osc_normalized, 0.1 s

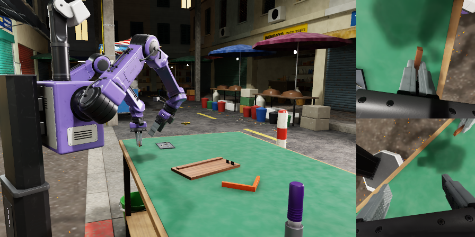R 476 -34 937, -26 48 -84, 88 48 0, 93. L 546 206 822, 2 -3 -100, -82 56 -4, 8. Base. Camera -356 -1067 1203, 68 71 -15, 72 -69 0

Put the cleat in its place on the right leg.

[-0.014, 0.012, -0.042, -0.009, -0.005, 0.000, -0.98, -0.063, -0.128, 0.027, -0.133, -0.091, -0.063, 1.00, 0.000, 0.000, 0.000]
